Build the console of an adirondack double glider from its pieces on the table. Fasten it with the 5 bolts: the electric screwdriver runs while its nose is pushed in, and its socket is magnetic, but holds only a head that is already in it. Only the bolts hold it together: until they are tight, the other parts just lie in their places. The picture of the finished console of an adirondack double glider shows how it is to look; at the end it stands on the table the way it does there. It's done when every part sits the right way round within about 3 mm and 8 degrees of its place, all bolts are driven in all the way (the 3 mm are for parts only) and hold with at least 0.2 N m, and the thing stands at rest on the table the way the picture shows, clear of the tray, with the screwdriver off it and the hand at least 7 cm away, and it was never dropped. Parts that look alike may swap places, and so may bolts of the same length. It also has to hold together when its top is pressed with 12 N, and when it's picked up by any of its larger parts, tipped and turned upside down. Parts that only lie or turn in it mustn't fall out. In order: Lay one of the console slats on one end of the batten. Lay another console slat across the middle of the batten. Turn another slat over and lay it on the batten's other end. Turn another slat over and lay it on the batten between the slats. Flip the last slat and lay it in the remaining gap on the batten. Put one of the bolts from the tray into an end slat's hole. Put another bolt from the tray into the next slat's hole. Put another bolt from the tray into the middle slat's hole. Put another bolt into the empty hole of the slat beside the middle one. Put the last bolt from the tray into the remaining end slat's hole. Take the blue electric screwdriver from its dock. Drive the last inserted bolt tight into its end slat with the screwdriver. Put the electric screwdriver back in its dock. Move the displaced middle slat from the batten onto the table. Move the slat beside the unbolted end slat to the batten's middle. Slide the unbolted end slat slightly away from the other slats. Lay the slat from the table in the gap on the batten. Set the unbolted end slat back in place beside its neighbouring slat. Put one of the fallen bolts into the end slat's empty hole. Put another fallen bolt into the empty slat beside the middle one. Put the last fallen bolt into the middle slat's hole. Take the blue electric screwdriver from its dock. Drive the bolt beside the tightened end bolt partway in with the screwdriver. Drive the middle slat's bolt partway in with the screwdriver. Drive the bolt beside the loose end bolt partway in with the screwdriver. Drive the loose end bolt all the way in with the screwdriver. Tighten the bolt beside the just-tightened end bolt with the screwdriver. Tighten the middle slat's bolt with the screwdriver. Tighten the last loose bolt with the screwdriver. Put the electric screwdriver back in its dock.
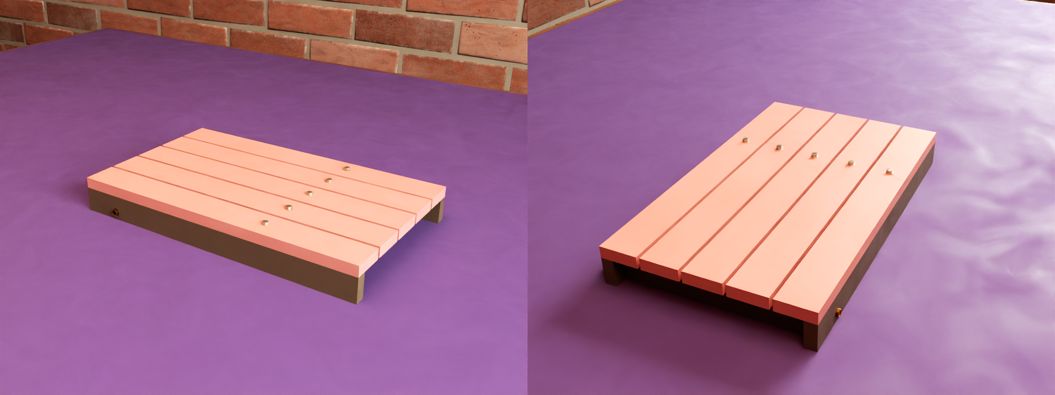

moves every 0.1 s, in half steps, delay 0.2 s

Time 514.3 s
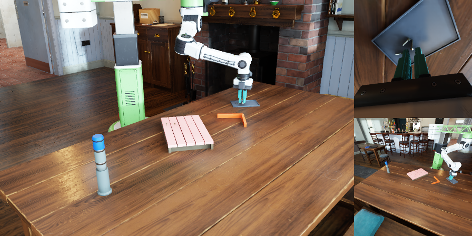C522 R582656691499600500593501464012e504575706

R500508500
R500504500
hold
hold
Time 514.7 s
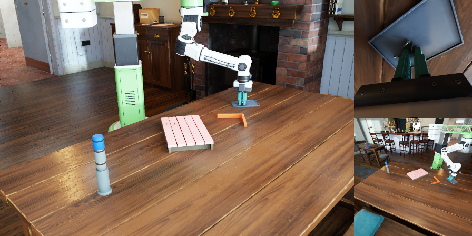C522 R582658691500600500594501465012e504577706

R499498501500500500488
hold
hold
R500500500
hold
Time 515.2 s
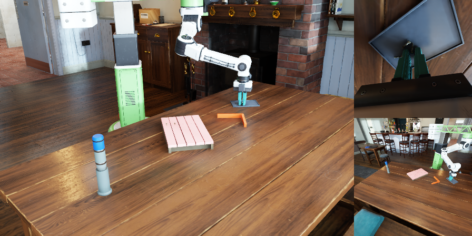C522 R582658691500600500594501465008e504577706

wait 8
R500496500
R500492500
R506486500500508500500
R513484502500518500500
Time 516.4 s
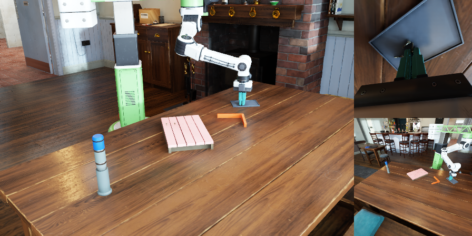C522 R582658691499600500594501465006e504577706

R522490504500528500500
R528498501500534500500
R523508501500528500500
R511514501500516500500
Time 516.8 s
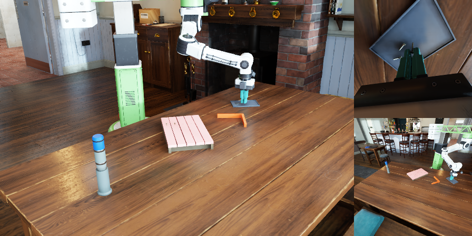C522 R585656691499600500587501451006e506576705

R504514502
R501508501500502500515
R500504500500500500507
hold
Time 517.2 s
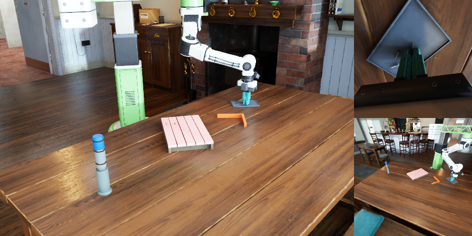C522 R588658692499600501582501442006e510578705

hold
hold
hold
hold
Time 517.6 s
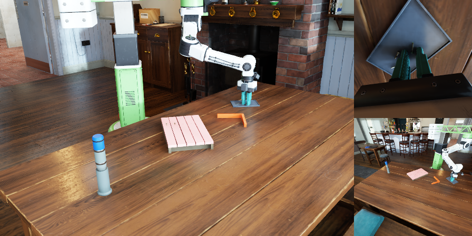C522 R588658692499600501582501442013e510578705

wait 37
R500498500
R500490500
R500482500503500497505
R500478497507500493500
R500476497515500489500e477514507
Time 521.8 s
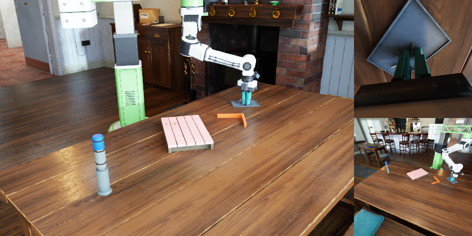C522 R588657692499600501582501442013e510578705

R500478500525500483500
R500484500532500476500
R499490499537502472500
R499492499538500471500
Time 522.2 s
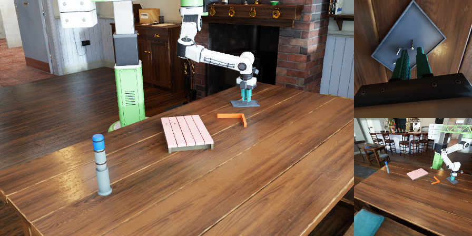C522 R588653691509598515582501442018e505580707

R499494499541500471500
R500496500541500471500
R499496499538500471500
R497498497537500472500
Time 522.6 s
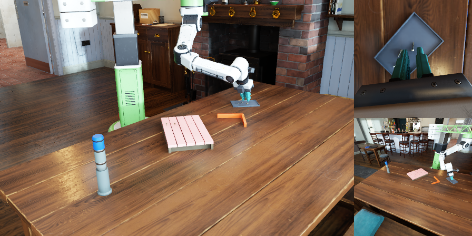C522 R588651691529586543582501442018e502590710

R497502497531500478500
R500506500523500484500
R500506500513500491500
R500506500507500496500
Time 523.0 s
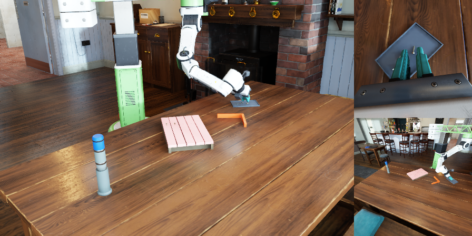C522 R587651690543566562582500442018e505598714

hold
hold
hold
hold
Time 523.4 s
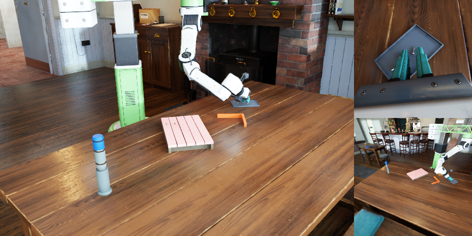C522 R587652690545561565582500442018e508600714

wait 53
R500502503500502500494
R501504504500508500500
R503504506500516500500
R505506509499524499504
R507508510499528499500
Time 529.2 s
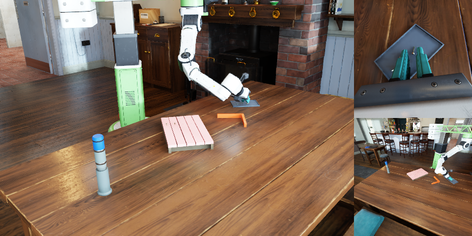C522 R587652691547561564580501440018e507601715

R507508510501526499500
R508506509501518499500
R509508510500510500500
R510508508
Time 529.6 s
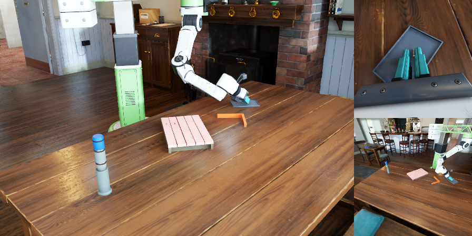C522 R589654693558561554568500427012e498607720

R504508504
R501506501
hold
R500502500
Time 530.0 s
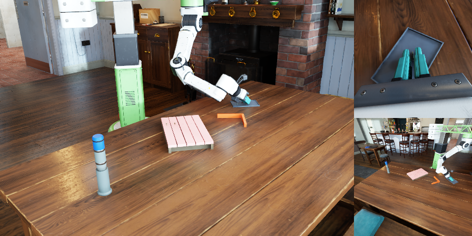C522 R590655694560561551565500424012e497609722

R499502501500500500488
hold
hold
hold
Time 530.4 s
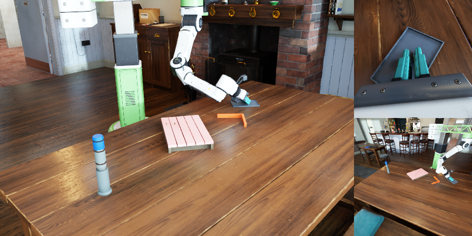C522 R590656694560561551565500424012e497609722

hold
hold
hold
hold
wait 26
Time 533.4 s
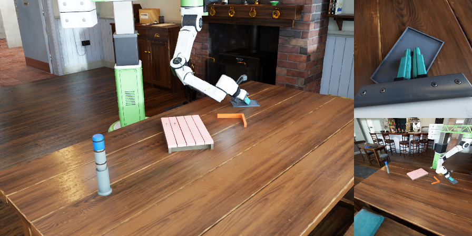C522 R590656694561561551565500424006e497609722

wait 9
R500498500
R500490500
R500478500
R500462500
R496448498499498501500
R486442491496496504500
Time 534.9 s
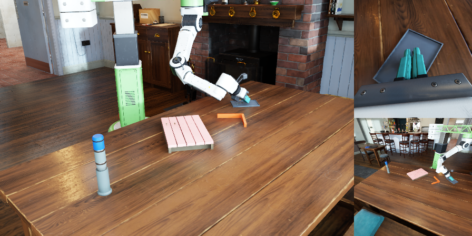C522 R590653694560561551565500424006e496608721

R473444479494494508500
R454456464488490514500
R439470450482484519500
R427484440478482523500
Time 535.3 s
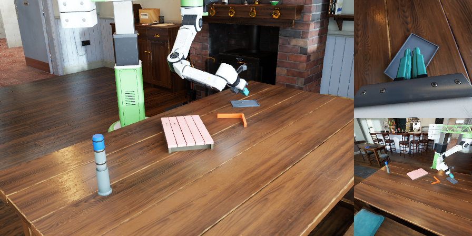C522 R586641691556566551567500426006e493601718

R420492432475480526500
R416492428472480525500
R417494426470480524500
R417496426471480521500
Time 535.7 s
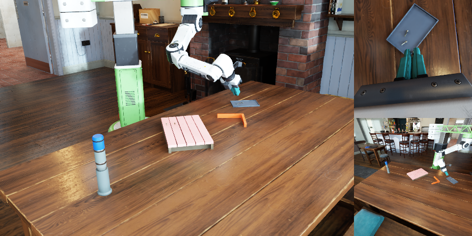C522 R570638677537582544577500436006e492588712

R417496426471480521500
R418496424468480521500
R419496422468480521500
R419498422468480518500
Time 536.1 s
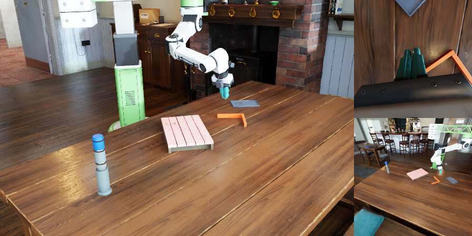C522 R553637661518594528585500448006e491576709

R419502422467480517500
R418504424465480515500
R416506425465480515500
R419506425465480512500
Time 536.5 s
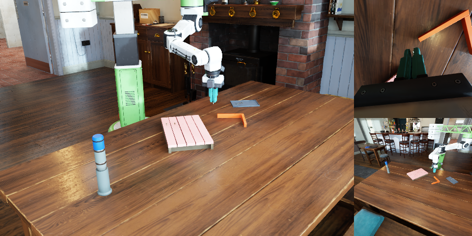C522 R536637644503600506592500461006e488569708

R422508425464480511500
R422510425463480509500
R425512425464480508500
R427514425464480505500
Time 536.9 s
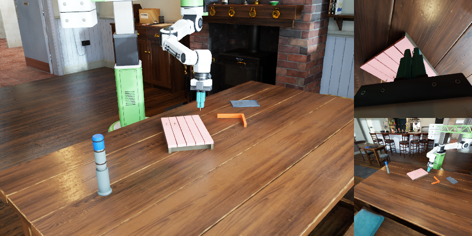C522 R518639628495598480597500476006e483567710

R434516430466482504500
R446514443471486504500
R461514460479490503500
R476512476487494501500
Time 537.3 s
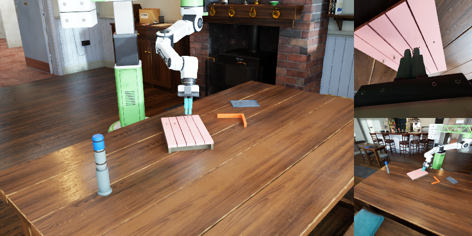C522 R503642613495590457599500489006e477570713

R491512490493498498500
R499506496
hold
hold
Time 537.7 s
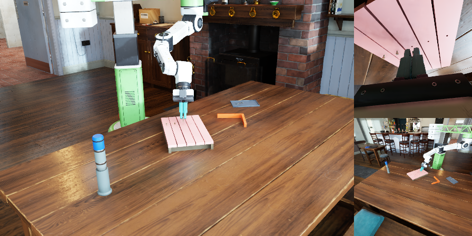C522 R499645608497586449600500493006e476574714

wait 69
R499502501
R499506501
R500510503
R501510501
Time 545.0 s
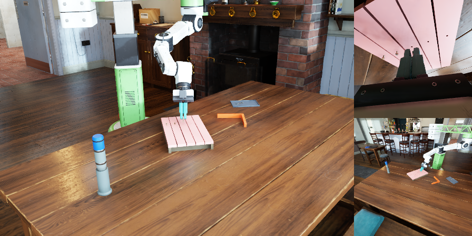C522 R499645608497586449600500493006e476574714

R501508501
R500506500
hold
R499502499
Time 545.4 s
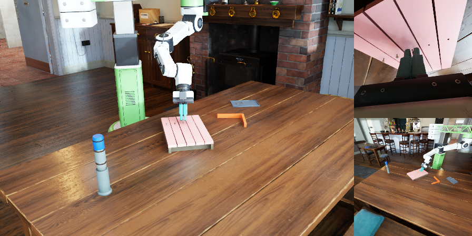C522 R499647608497586449600500493006e477575715

R500502500
hold
R500502503
hold
R498502504
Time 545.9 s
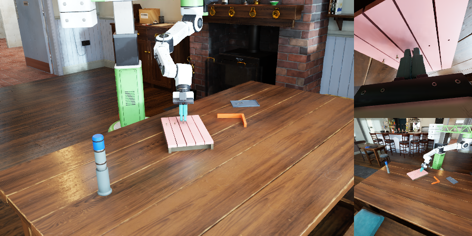C522 R499647608497586449600500493006e477575715

R497502503
hold
R499500499
R500500497
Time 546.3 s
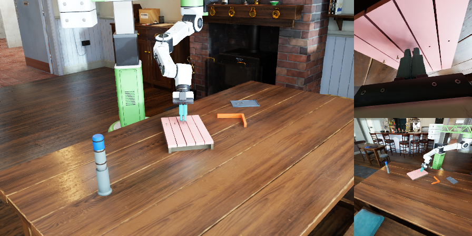C522 R499647609497586449600500493006e476575715

hold
R501502499
R501504499
hold
